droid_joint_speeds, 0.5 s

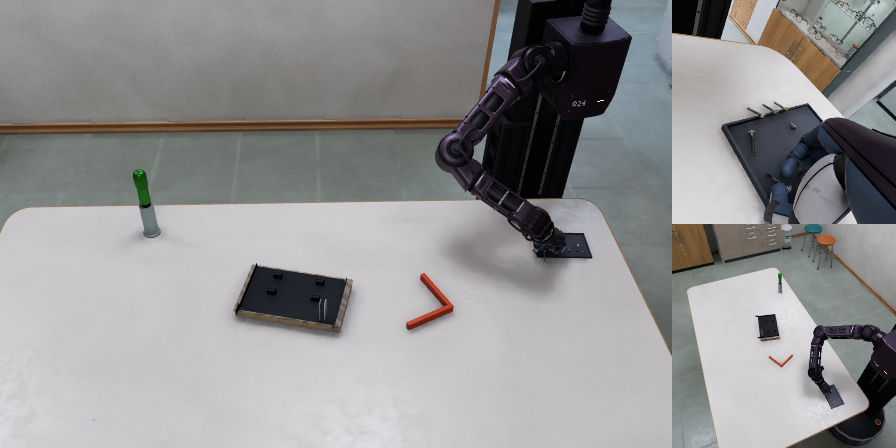R joints 38 55 -74 101 97 -58 -71, 319 -155 3, -13 -2 -99, -22 98 1, 2, tips 15 29 91, 15 50 92, 5 37 62, -8 34 56, -18 33 50. Torso joints 686. Base. Camera 1550 -1029 1328, -73 17 -66, 22 97 1

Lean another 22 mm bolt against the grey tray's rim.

[0.00, -0.02, -0.01, 0.00, -0.02, 0.01, 0.03, 0.98, 0.000, 0.000, 0.000, 0.000, 0.000, 0.000, 0.000, 0.000, 0.000, 0.000, 0.000, 0.000, 0.000, 0.000, 0.000, 0.000, 0.000, 0.000, 0.000]
